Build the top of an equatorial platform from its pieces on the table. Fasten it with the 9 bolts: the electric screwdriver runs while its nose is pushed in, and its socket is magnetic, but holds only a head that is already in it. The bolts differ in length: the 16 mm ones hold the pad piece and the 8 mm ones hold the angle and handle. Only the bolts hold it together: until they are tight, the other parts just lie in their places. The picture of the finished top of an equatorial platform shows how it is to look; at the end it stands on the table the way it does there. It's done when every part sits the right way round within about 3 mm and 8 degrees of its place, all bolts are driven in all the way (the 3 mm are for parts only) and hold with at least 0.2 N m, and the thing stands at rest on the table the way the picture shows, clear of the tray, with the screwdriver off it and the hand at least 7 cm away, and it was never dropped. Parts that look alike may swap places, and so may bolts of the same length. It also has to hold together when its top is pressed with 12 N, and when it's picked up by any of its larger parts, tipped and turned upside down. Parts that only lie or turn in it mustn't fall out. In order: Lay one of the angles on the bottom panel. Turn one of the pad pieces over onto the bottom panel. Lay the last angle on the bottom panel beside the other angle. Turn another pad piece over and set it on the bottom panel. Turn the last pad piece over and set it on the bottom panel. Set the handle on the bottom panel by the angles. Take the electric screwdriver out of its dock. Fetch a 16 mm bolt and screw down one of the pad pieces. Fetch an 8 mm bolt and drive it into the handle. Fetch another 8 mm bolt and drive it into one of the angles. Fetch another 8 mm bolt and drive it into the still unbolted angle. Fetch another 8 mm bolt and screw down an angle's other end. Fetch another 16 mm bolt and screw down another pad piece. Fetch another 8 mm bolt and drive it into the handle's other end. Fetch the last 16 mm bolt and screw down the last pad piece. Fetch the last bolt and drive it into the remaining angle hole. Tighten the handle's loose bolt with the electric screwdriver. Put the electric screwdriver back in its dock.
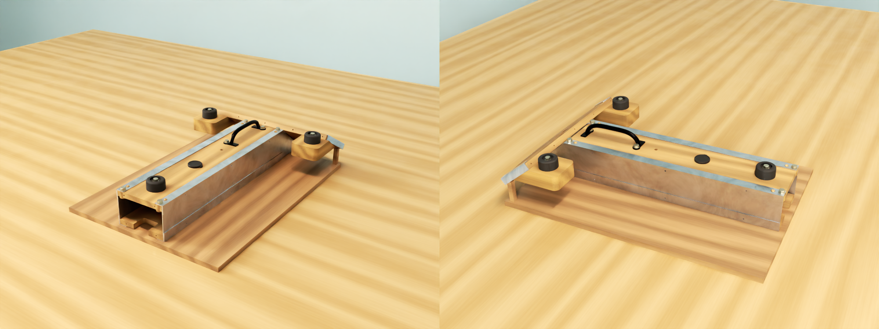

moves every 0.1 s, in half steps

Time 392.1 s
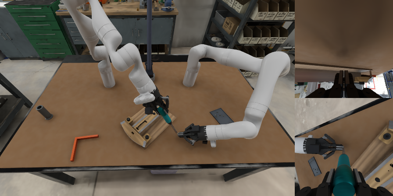C549 R519635344550586488415551514034e432528404 L549680331421558520476501403002e642587374

hold
hold
hold
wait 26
R504502500
R510506500
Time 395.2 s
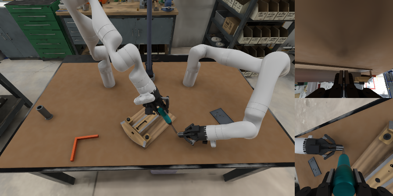C549 R520636344550586488415551514034e432528404 L549680331421558520476501403002e642587374

R510510500
R508508500 L500498500
R506508500
R504506500
R502504498492486502500
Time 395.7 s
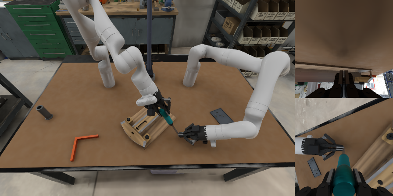C549 R521638344550586488415551513034e434529403 L550680331421558520476501403002e642587374

R500502498478462506500
R500502500468446509500
R500500500466442511500
R500500500466440511500 L500498500500500498500
R500500500466440511500 L500498500498500494500
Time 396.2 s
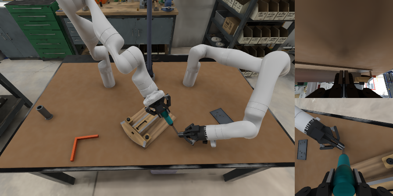C549 R522638344548587488419539456034e431530400 L550680331422559520476501403002e642587374

R498500500466440509500 L502498500498500490500
R500500498466440511500 L500498500498500490500
R500500498466440511500 L502498498496500488500
R500500500466440511500 L502498500496500488500
R500500500466440511500e476514476 L502498502498500492500
